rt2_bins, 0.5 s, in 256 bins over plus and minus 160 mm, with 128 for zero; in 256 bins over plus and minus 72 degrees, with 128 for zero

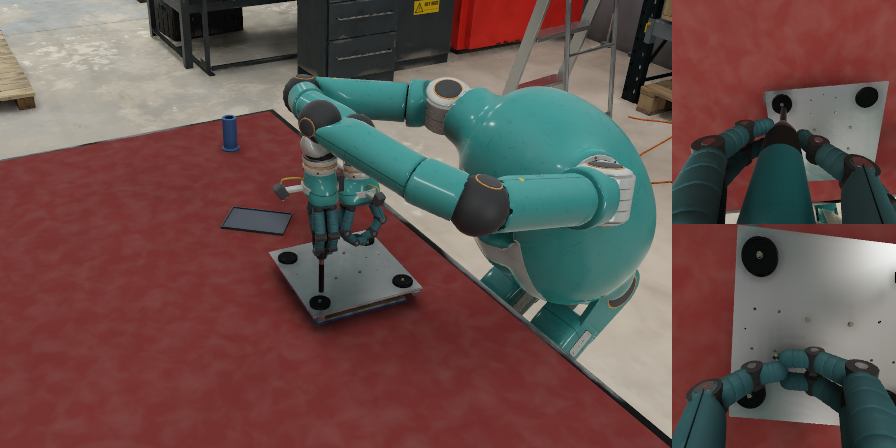R 403 -75 80, 1 17 -99, 100 9 2, 0, tips 0 -6 129, 12 4 130, -12 3 130. L 550 19 177, 0 2 -100, -21 -98 -2, 22, tips 0 20 145, 12 -18 146, -12 -21 146. Base. Camera 1090 1040 913, -42 -75 -52, -88 48 2

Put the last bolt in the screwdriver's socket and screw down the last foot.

0 140 122 166 187 161 90 255 128 128 128 128 128 128 128 128 128 98 97 189 128 128 104 241 128 128 128 128 128 128 128 128 128 128 128 128
